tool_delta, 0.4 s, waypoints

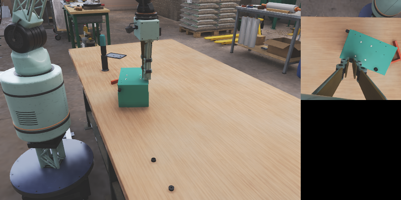R -17 387 998, 0 100 0, -27 0 96, 15. Base. Camera 538, 0 46 89, 100 0 0

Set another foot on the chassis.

R500499505499500500495
